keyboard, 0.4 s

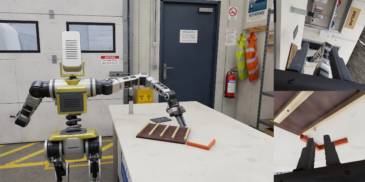R 292 455 1325, 36 83 -43, 75 2 66, 18. L -565 330 1776, 98 0 20, 0 -100 0, 40. Base. Camera 1301, 0 17 98, 100 0 0

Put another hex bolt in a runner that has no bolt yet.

R> a19 r20 w73 i12 e1 j9 z5
